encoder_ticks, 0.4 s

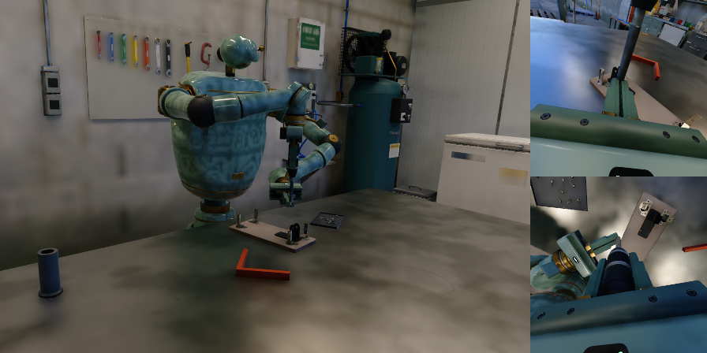R joints 96 18 -78 92 130 -126 72, 498 -53 228, 0 0 -100, 71 -70 0, 33. L joints 70 23 -112 107 -20 -72 -52, 490 -46 94, 81 -57 -16, -57 -82 0, 2. Torso joints 283. Base. Camera 1353 -945 447, -72 66 -21, 67 75 4
3136,2258,1158,3091,3531,619,2862,33,2840,2305,774,3269,1824,1229,1458,2,283,0,0,2048

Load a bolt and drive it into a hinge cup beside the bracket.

3135,2260,1161,3095,3528,622,2862,0,2839,2304,774,3268,1824,1229,1458,12,283,0,0,2048
